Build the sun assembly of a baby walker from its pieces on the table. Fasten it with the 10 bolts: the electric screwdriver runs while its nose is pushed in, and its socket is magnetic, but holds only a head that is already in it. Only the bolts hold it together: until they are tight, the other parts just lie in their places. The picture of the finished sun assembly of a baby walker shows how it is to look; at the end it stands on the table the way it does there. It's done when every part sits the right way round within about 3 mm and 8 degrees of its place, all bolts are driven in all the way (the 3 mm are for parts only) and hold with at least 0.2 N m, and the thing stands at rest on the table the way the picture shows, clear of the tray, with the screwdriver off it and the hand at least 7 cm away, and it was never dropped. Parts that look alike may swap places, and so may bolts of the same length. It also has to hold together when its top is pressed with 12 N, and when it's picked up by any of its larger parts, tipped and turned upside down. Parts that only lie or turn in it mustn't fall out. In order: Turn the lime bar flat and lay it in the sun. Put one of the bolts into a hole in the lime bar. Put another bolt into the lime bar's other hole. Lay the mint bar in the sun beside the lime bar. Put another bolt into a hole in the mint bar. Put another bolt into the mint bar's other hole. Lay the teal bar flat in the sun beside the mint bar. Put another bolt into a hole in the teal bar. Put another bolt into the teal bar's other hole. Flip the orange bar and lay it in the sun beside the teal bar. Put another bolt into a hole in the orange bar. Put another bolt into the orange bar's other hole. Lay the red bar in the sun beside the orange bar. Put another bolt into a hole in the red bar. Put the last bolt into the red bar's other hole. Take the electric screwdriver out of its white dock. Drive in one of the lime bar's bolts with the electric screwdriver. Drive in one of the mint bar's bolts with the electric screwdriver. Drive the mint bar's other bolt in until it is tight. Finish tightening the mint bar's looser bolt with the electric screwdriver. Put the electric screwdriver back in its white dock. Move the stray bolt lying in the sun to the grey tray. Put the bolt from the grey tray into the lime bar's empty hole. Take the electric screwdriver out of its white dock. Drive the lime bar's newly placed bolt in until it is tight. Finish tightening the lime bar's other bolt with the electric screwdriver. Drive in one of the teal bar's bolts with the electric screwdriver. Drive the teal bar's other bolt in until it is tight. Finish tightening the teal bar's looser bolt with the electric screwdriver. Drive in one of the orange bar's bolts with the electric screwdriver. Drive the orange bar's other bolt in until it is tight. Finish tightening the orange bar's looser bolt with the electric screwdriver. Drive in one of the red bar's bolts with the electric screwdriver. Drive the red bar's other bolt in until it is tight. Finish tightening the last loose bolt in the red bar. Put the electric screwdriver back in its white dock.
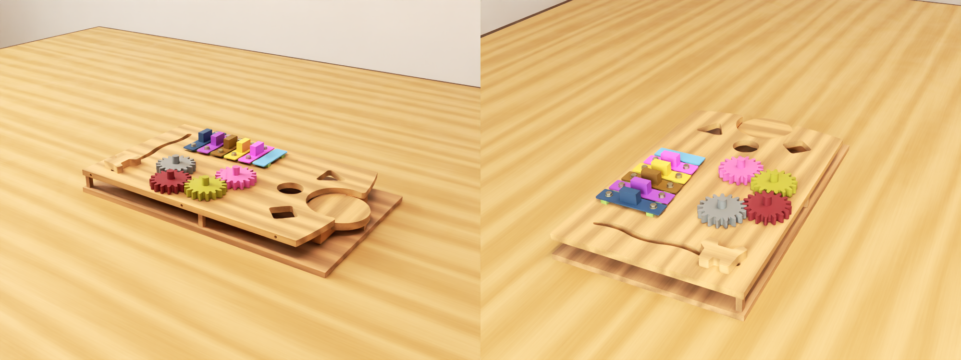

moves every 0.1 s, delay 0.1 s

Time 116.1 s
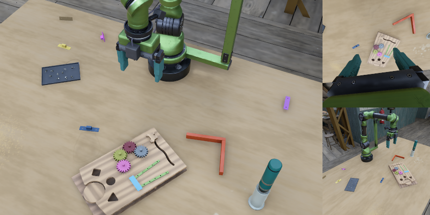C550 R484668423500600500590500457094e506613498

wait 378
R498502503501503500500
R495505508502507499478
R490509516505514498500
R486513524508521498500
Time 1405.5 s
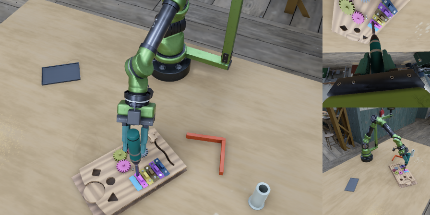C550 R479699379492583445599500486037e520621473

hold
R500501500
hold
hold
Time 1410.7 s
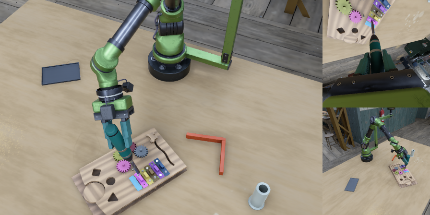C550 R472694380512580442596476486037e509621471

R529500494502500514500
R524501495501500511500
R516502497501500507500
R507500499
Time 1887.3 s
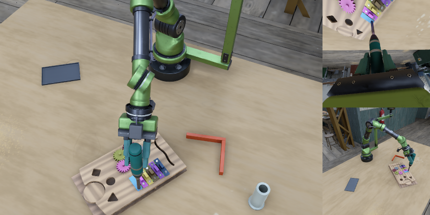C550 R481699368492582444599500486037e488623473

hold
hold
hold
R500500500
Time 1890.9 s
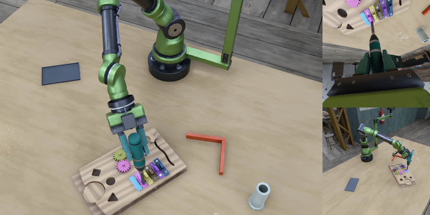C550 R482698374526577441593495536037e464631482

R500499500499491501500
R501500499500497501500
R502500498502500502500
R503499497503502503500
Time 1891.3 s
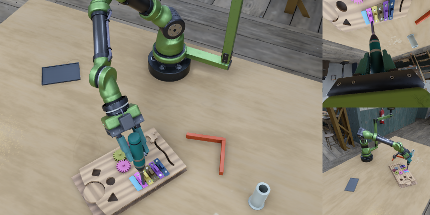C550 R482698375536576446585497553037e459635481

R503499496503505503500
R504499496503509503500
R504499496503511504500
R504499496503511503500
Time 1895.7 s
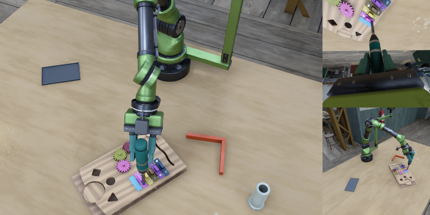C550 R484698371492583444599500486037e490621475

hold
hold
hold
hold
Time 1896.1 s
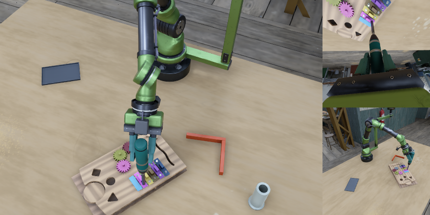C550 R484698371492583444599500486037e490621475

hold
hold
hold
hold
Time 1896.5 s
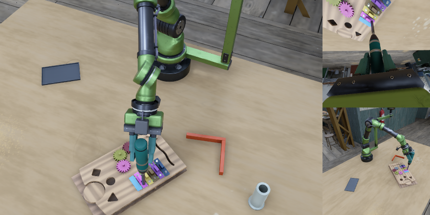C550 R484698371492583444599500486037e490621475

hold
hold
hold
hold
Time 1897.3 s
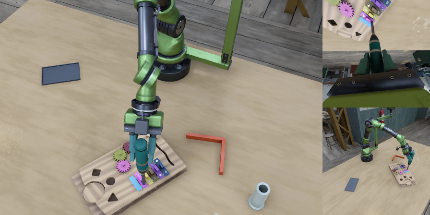C550 R484698371492583444599500486037e490621475

R499500502
R499500500
R500501498
R502501500
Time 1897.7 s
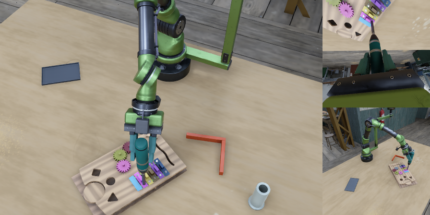C550 R484698372492582443599500486037e490621476

R502501502
R500501501
R498501500
R500501499
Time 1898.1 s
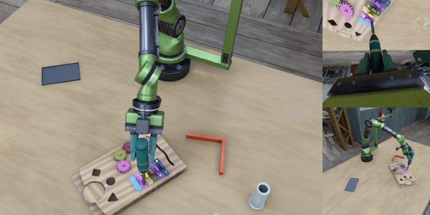C550 R485698372492582444599500486037e491621476

R501501499
R501501501
R500501502
R500501501
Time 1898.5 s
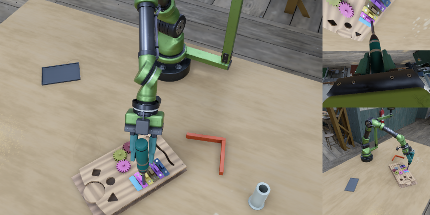C550 R485698371492582444599500486037e490621476

R499501499
hold
hold
hold
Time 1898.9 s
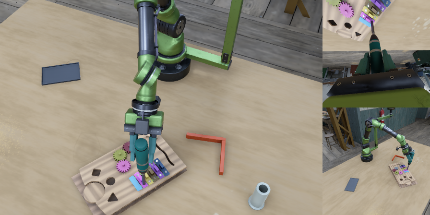C550 R484698371492583444599500486037e490621475

hold
hold
hold
hold
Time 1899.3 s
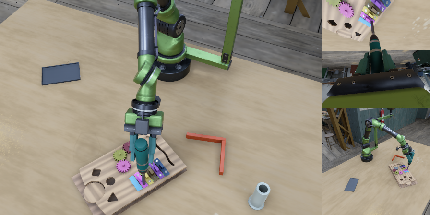C550 R484698371492583444599500486037e490621475

hold
hold
hold
hold
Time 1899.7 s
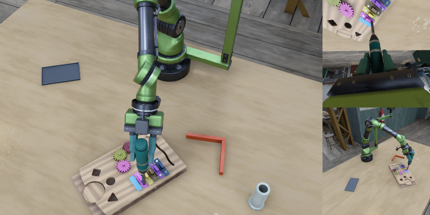C550 R484698371492583444599500486037e490621475

hold
hold
hold
hold
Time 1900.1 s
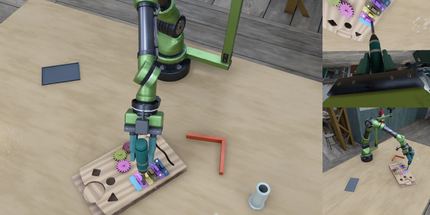C550 R484698371492583444599500486037e490621475

hold
hold
hold
hold
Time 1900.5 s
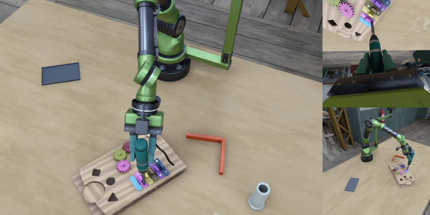C550 R484698371492583444599500486037e490621475

hold
hold
hold
hold
hold
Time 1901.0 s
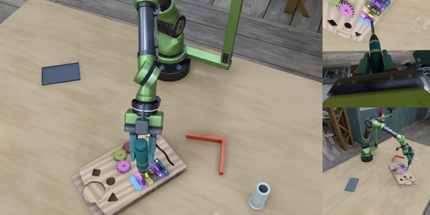C550 R484698371492583444599500486037e490621475

hold
hold
hold
hold
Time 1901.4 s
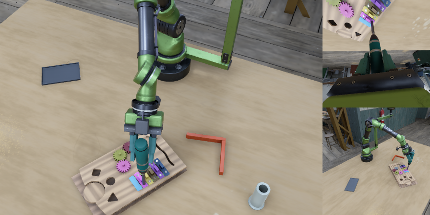C550 R484698371492583444599500486037e490621475

hold
hold
hold
hold
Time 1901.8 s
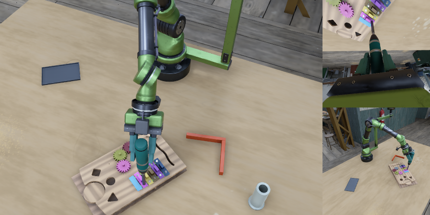C550 R484698371492583444599500486037e490621475

hold
hold
hold
hold
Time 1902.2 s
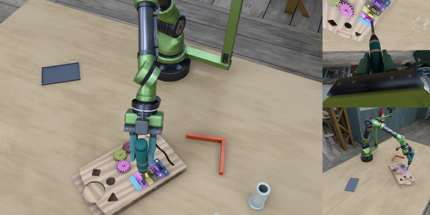C550 R484698371492583444599500486037e490621475

hold
hold
hold
hold
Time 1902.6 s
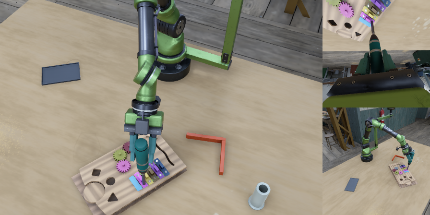C550 R484698371492583444599500486037e490621475

hold
hold
hold
R500502501
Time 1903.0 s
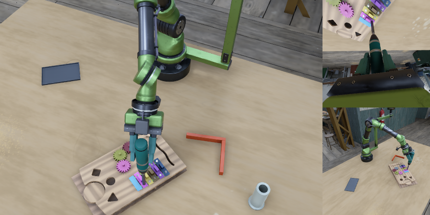C550 R484698371492583444599500486037e490621475

R500504501
R500505501
R499506501
R499506501
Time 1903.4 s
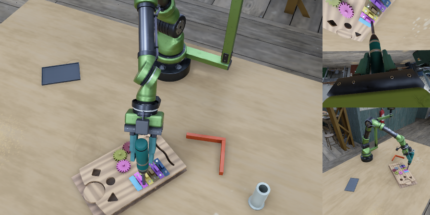C550 R484699372492582444599500486037e490621476

R500506502
R500506502
hold
R500507501
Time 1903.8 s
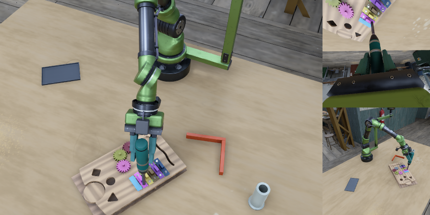C550 R484699372492582443599500486037e490621476

hold
R500507501
hold
R500508501
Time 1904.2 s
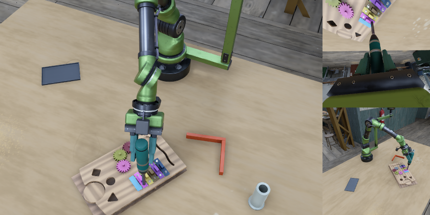C550 R484699372492582443599500486037e490621476

hold
hold
hold
hold
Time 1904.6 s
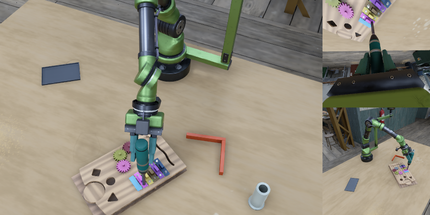C550 R484699372492582443599500486037e490621476

hold
hold
hold
hold
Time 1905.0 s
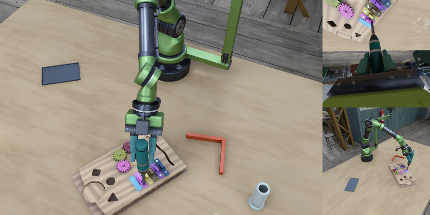C550 R484700372492582443599500486037e490621476

hold
hold
hold
hold
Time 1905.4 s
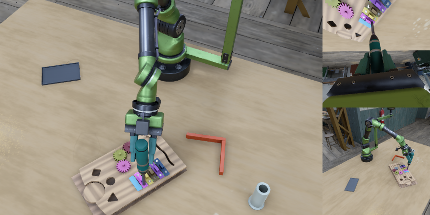C550 R484700372492582443599500486037e490621476

hold
hold
hold
hold
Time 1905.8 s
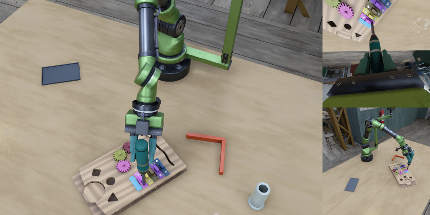C550 R484700372492582443599500486037e490621475

hold
hold
hold
hold
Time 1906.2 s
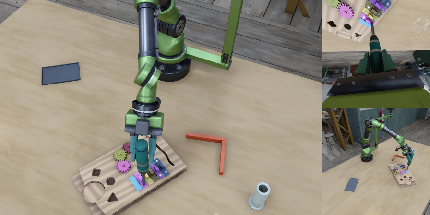C550 R484700372492582443599500486037e490621475

hold
hold
hold
hold
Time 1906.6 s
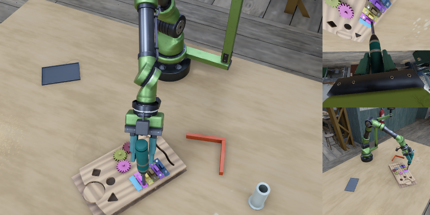C550 R484700372492582443599500486037e490621475

hold
hold
hold
hold
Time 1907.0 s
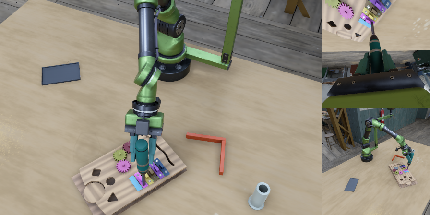C550 R484700372492582443599500486037e490621475

hold
hold
hold
hold
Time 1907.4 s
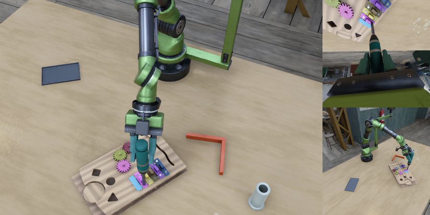C550 R484700372492582443599500486037e490621475

hold
hold
hold
hold
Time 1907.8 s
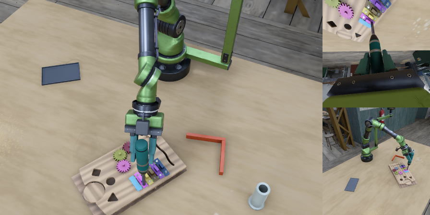C550 R484700372492582443599500486037e490621475

hold
hold
hold
hold
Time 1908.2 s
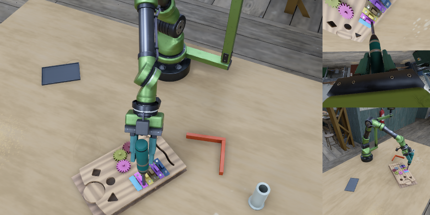C550 R484700372492582443599500486037e490621475

hold
hold
hold
hold
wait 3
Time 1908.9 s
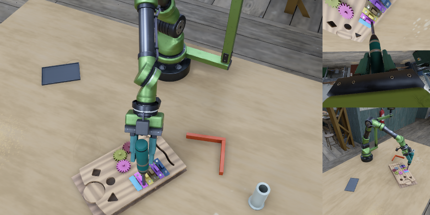C550 R484700372492582443599500486037e490621475

hold
hold
R501504500501500501500
R503500499502500502500
R507499499502500505500
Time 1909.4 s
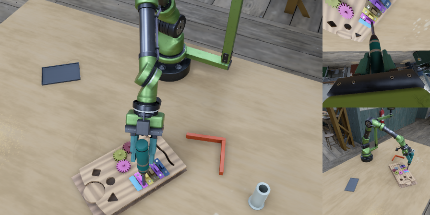C550 R485700372491582444599501486037e491621475

R511501498502500509500
R514502498502500511500
R515503498502500511500
R515505498502500511500
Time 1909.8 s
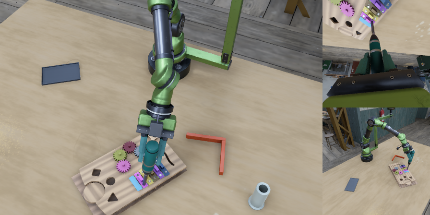C550 R490699371479581446598516486037e497621473

R516506498502500512500
R515506498502499511500
R514506498502499510500
R510506499501500507500
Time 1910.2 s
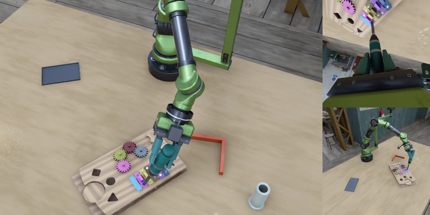C550 R497701370464578448593534487037e505622469

R505505499501500504500
R502502499
hold
R499500500
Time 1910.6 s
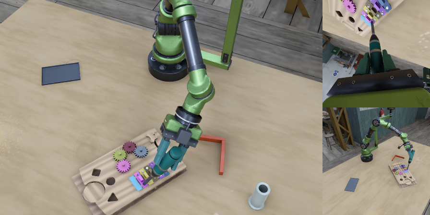C550 R499702369459576449591541488037e508623467

R499499500
R500498500
R500497500
R500495500
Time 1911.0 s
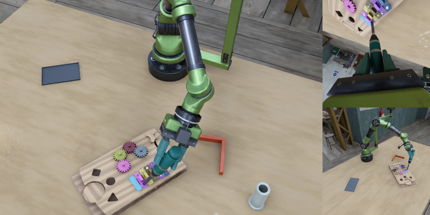C550 R499702369460576449591540488037e508623467

R500493500
R498490501499501498500
R494487502499500496500
R487487504499500492500
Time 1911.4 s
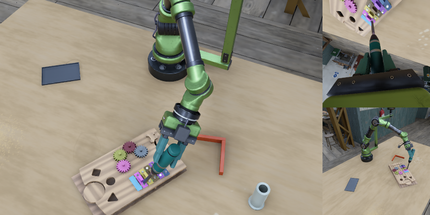C550 R498699370461577449591538487037e507622468

R481490507498500489500
R478492511498500488500
R475495514498500487500
R474496515498500487500
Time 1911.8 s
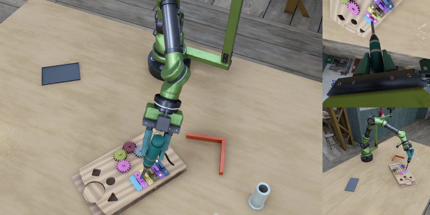C550 R490695374475581447597521486037e502619475

R474498515498500488500
R477499514498500489500
R481501513499500491500
R488501508499500495500
